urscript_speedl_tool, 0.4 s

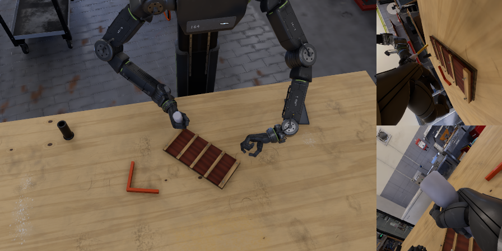R 22 1012 673, 93 -5 -35, -34 20 -92, 0, tips 30 54 86, 17 30 59, 5 30 59, -8 25 56, -18 24 54. L 246 1108 585, -51 42 -76, 82 -6 -58, 4, tips 15 -27 90, 15 -52 92, 5 -36 62, -9 -34 56, -18 -33 50. Base. Camera 1200, 1 84 55, 100 -1 0

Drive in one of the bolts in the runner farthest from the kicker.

speedl(in_tool([0.013, -0.074, 0.092, 0.05, 0.00, -0.56]), a=5) # right
rq_move(255) # right
set_thumb([0.000, 0.000, 0.000]) # right
set_index([0.000, 0.000, 0.000]) # right
set_middle([0.000, 0.000, 0.000]) # right
set_ring([0.000, 0.000, 0.000]) # right
set_little([0.000, 0.000, 0.000]) # right
speedl(in_tool([0.000, 0.000, -0.001, 0.00, 0.00, 0.00]), a=5) # left
rq_move(241) # left
set_thumb([0.000, 0.000, 0.000]) # left
set_index([0.000, 0.000, 0.000]) # left
set_middle([0.000, 0.000, 0.000]) # left
set_ring([0.000, 0.000, 0.000]) # left
set_little([0.000, 0.000, 0.000]) # left
set_base([0.000, 0.000, 0.000])
